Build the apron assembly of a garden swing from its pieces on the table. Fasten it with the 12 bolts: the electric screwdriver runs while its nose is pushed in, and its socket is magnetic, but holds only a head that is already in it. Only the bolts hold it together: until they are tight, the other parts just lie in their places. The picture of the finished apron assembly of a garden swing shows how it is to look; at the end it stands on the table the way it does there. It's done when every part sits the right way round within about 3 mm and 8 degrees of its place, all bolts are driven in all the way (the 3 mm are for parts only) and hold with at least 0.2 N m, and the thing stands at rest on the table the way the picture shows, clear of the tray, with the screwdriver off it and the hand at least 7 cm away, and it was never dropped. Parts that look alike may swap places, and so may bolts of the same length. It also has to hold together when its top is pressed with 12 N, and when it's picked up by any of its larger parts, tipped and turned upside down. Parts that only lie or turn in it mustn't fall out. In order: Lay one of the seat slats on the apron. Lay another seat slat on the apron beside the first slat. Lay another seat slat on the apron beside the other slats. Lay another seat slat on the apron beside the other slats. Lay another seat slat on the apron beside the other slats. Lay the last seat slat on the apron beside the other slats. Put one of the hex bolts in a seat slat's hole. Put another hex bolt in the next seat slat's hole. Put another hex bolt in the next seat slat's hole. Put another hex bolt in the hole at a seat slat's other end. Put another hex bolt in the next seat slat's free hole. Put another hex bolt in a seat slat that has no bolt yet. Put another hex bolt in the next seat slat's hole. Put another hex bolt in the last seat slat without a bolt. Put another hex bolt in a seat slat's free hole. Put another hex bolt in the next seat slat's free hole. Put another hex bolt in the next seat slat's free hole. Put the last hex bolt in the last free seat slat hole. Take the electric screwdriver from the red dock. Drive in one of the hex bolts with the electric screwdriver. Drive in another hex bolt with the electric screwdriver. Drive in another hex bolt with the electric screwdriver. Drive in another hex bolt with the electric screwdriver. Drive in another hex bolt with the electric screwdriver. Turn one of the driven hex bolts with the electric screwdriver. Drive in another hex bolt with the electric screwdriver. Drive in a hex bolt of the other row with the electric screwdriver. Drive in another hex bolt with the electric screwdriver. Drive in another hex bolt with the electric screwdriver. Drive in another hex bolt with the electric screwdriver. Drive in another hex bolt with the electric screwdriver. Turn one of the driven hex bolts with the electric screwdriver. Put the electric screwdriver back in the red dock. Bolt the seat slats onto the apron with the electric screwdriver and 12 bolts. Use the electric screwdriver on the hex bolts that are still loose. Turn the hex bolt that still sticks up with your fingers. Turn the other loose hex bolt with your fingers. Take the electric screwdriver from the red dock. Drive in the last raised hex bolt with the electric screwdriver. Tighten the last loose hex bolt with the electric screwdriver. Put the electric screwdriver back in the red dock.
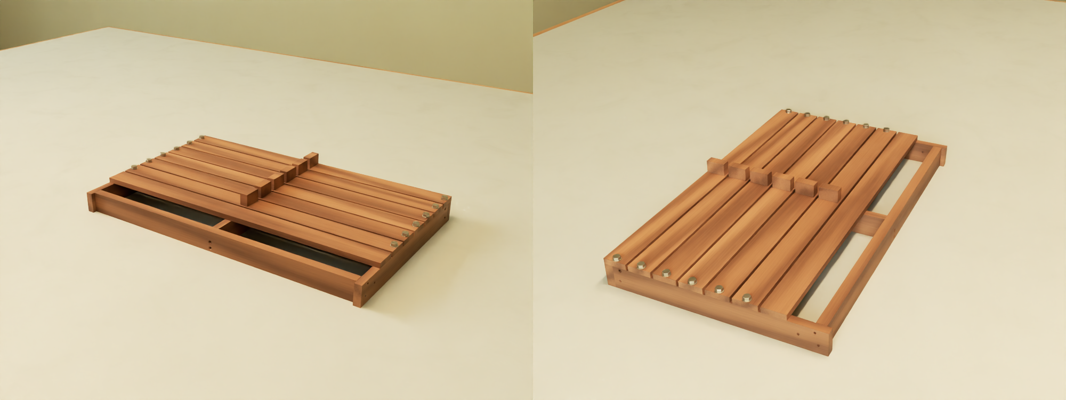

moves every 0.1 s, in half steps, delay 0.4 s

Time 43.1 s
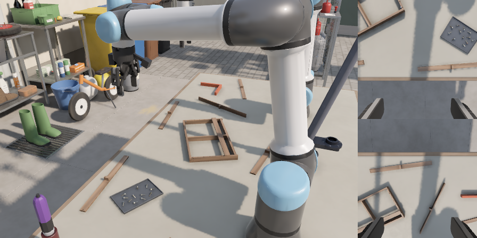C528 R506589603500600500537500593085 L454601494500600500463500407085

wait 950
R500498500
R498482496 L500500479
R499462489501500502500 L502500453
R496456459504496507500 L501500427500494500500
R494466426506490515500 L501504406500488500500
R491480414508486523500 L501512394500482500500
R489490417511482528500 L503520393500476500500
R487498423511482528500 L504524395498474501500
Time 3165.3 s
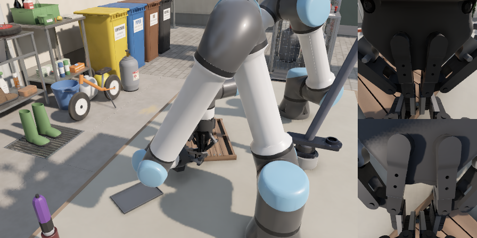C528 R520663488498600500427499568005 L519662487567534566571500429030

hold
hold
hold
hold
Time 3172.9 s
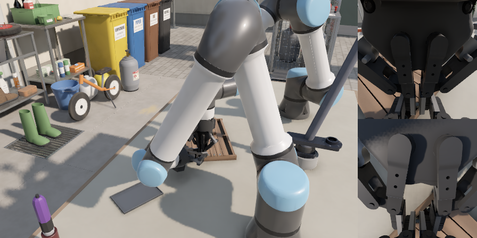C528 R520663488498600500426499568005 L519662487567534566570500429031

L498500501500484500500
L498500501500486500500
L498500501500490500500
hold
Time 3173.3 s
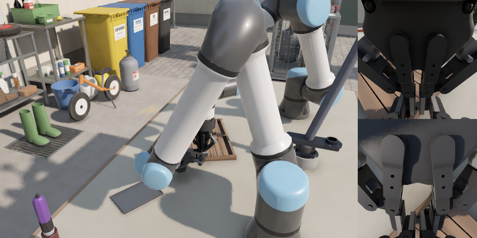C528 R520663488498600500426499567005 L519662487561533571576500435030

hold
hold
hold
hold
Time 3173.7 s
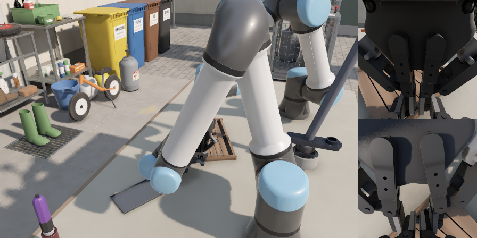C528 R520663488498600500426499567005 L519662487558533575579500439031

L498500501
hold
hold
hold
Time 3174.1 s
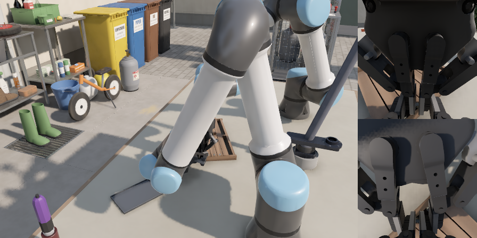C528 R520663488498600500426499567005 L519662487557533575579500439031

hold
R507542505
R507542505501500497500
R507542505501498497500
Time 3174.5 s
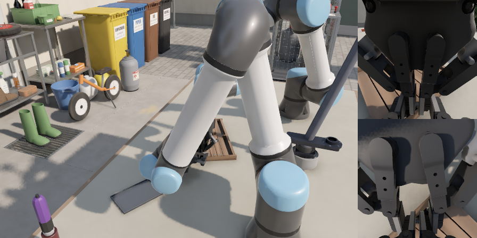C528 R520663488498600500426499567005 L519662487557534575579500439031

hold
hold
R507542505502496499500
hold
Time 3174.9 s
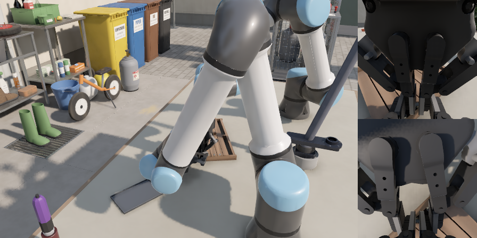C528 R520663488499600500426499567005 L519662487557534575579500439031

hold
R507542505501496497500
hold
R507542505502494499500
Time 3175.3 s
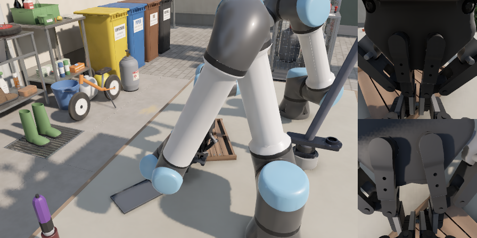C528 R520663488498600500425499566005 L519662487557534575580500440031

hold
hold
R507542505501494497500
hold
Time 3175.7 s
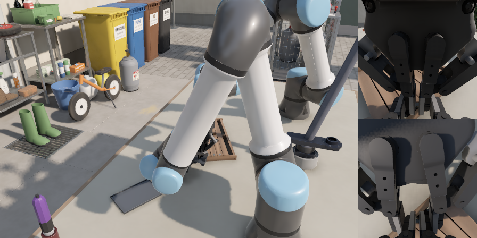C528 R520663488499600500425499566005 L519662487557534575580500440031

R507542505500494500500
hold
R507542505501494497500
R506542503501494497500
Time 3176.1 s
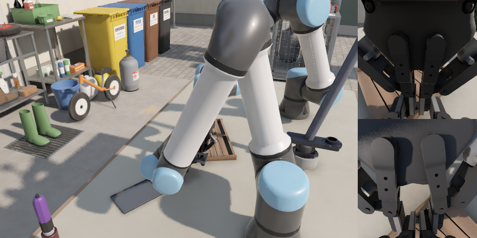C528 R520663488499600500424499565005 L519662487556534575580500440031

hold
R507542505500492500500
hold
hold
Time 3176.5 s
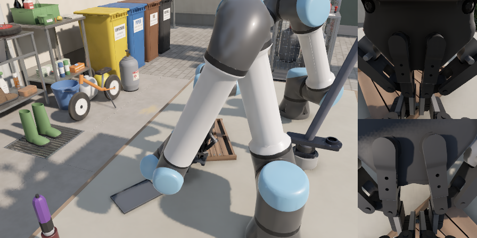C528 R520663488499600500423499564005 L519662487556534575580500440031

R506542503501494497500
hold
R506542503502494499500
R507542505502492499500
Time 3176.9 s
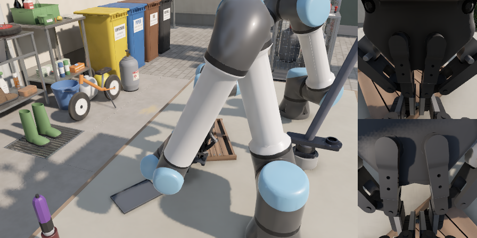C528 R520663488498600499422499563005 L519662487556534575580500440030

hold
hold
R507542505499494498500
hold
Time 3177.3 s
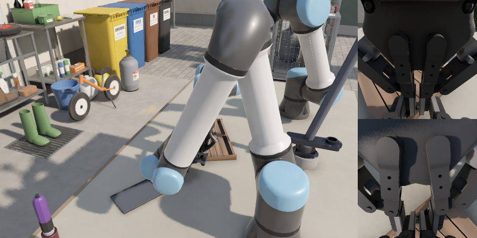C528 R520663488499600500421499562005 L519662487556534576580500440030

R507542505502494499500
R506542503502492499500
hold
hold
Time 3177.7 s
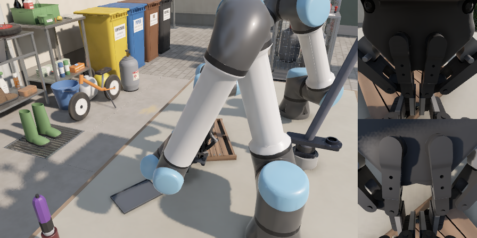C528 R520663488499600499421499561005 L519662487556534575580500440030

hold
R507540505499492498500
hold
hold
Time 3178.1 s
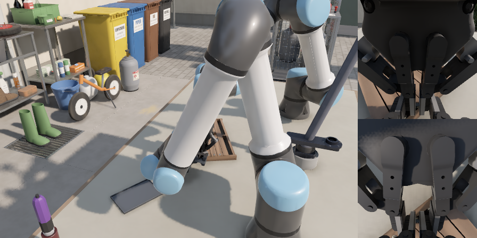C528 R520663488499600500420499560005 L519662487556534576580500440030

R506542503502494499500
R506542503502492499500 L497500499
hold
hold
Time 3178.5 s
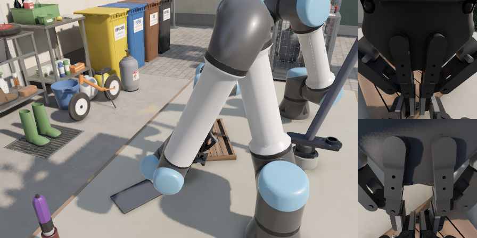C528 R520663488499600499419499558005 L519662487556534576580500440030

hold
R507542505499492498500
hold
R507542505502492499500
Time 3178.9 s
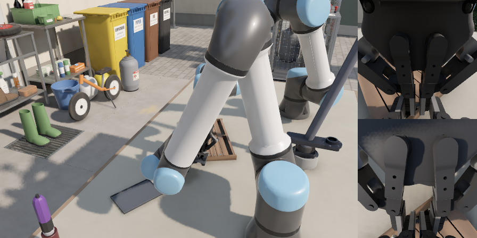C528 R520663488499600500418499558005 L519662487556534576580500441030

hold
R506542503501492497500
hold
R507542505500492500500
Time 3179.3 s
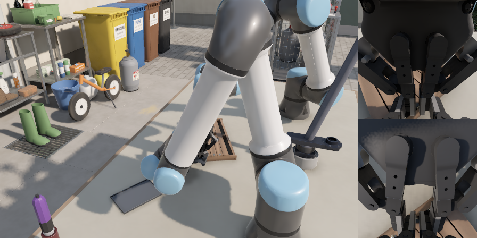C528 R520663488499600499417499556005 L519662487556534576581500441031

hold
R507542505501492497500
hold
R507542505500492500500
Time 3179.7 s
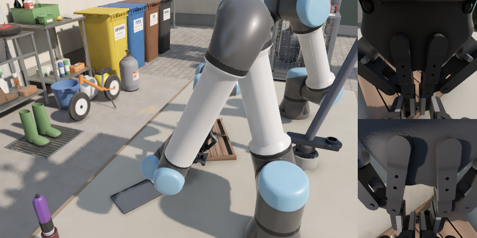C528 R520663488499600499417499556005 L519662487556534576581500441031

hold
R507542505502492499500
R506542503501492497500
hold
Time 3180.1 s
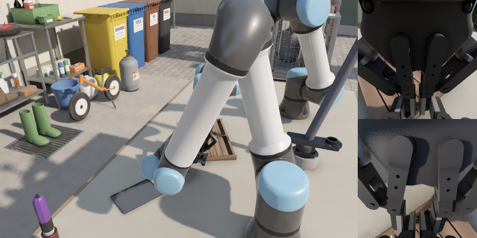C528 R520663488499600499416499554005 L519662487556534576581500441031

R507542505500492500500
hold
R507542505502492499500
hold
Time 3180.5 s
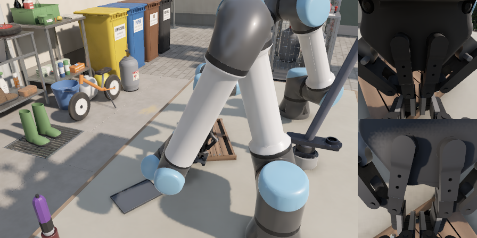C528 R520663488499600499415500553005 L519662487556534576581500441031

R507542505502492499500
hold
hold
R507542505500492500500
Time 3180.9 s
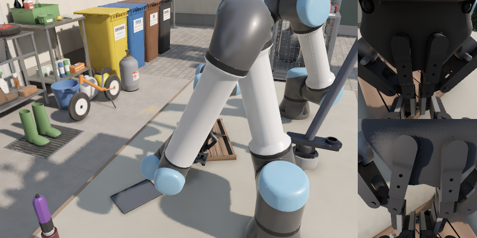C528 R520663488499600499415499552005 L519662487556534576581500441031

hold
R506542506502492499500
hold
hold
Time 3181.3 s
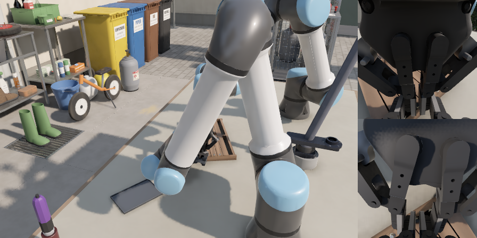C528 R520663488499600499414499551005 L519662487556534576581500441032

hold
hold
hold
hold
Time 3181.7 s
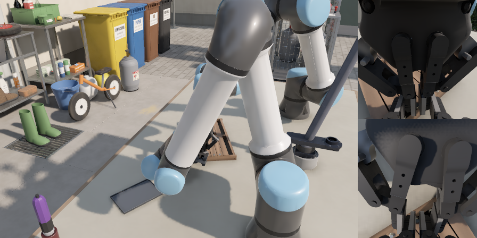C528 R520663488499600499413499550005 L519662487556534576581500441032

hold
hold
hold
hold
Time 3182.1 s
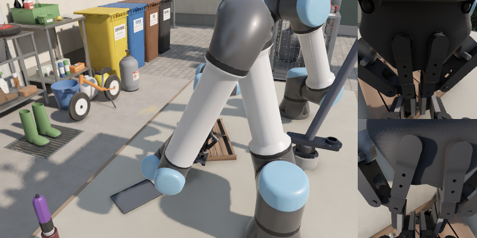C528 R520663488499600499413499549005 L519662487556534576581500441032

hold
hold
hold
hold
